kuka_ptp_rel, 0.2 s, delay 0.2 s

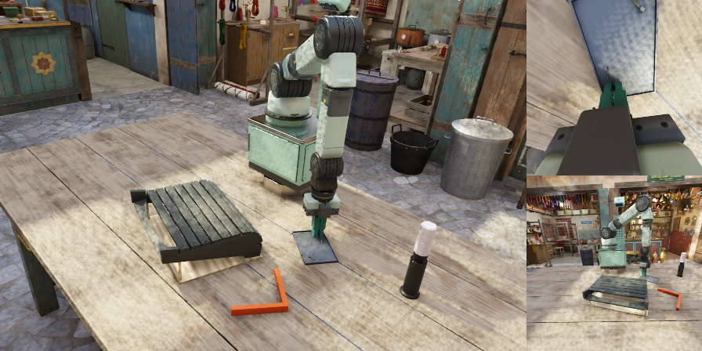R joints -60 54 0 127 0 -1 6, 174 275 16, 0 0 -100, 81 -59 0, 6. Camera 998 838 713, -63 -62 -47, -71 70 5

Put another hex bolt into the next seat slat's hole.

PTP_REL {A1 0.32, A2 -1.03, A3 -0.05, A4 0.37, A5 3.29, A6 0.66, A7 3.33}
GRIP(6.3)
